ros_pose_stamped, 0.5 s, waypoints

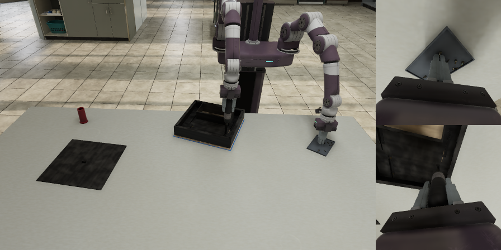R 475 -173 178, 0 0 -100, -4 100 0, 35. L 502 316 17, 11 0 -99, 5 100 0, 1. Base. Camera 1650 -311 877, -82 -4 -56, -6 100 0
right_pose: {position: {x: 0.4753, y: -0.1730, z: 0.1783}, orientation: {x: -0.022, y: 1.000, z: -0.001, w: 0.001}}
right_gripper: {position: 0.0348}
left_pose: {position: {x: 0.5019, y: 0.3163, z: 0.0166}, orientation: {x: 0.027, y: 0.998, z: -0.001, w: 0.056}}
left_gripper: {position: 0.0012}
base: {forward: 0.0000, left: 0.0000, turn_left: 0.000}

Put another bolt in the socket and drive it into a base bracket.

right_pose: {position: {x: 0.4747, y: -0.1725, z: 0.1731}, orientation: {x: -0.022, y: 1.000, z: 0.000, w: 0.001}}
right_gripper: {position: 0.0249}
left_pose: {position: {x: 0.5024, y: 0.3173, z: 0.0204}, orientation: {x: 0.027, y: 0.998, z: -0.001, w: 0.056}}
left_gripper: {position: 0.0005}
base: {forward: -0.0001, left: 0.0002, turn_left: 0.000}
